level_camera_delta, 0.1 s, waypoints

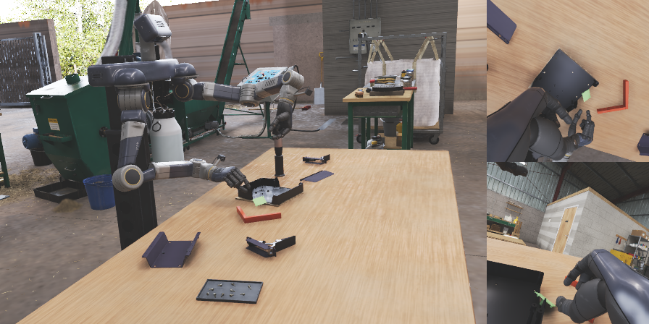R -21 513 1711, 69 67 -27, 38 -66 -65, 9, tips 15 30 124, 15 64 125, 7 44 74, -10 41 66, -21 39 60. L 95 320 1778, -68 43 -59, -32 -90 -29, 9, tips 15 -29 125, 15 -64 125, 6 -44 74, -10 -40 66, -21 -39 59. Base. Camera 580, -1 23 97, 100 6 0

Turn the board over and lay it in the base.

R504527500500500500499i500499500m500500500r500500499l501500499 L500501499501499499499t500499500i501500500m500501499r500500500l499500500
